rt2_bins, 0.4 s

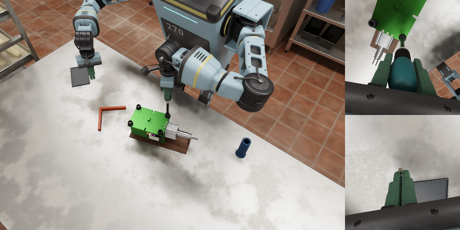R 416 -336 96, 16 11 -98, 88 -47 9, 2. L 376 124 273, 0 -1 -100, -83 -56 0, 34. Base. Camera 914 551 1074, -47 -35 -81, -62 79 2

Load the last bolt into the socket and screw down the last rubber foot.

0 133 166 135 152 114 118 255 128 128 128 128 128 128 254 128 128 128
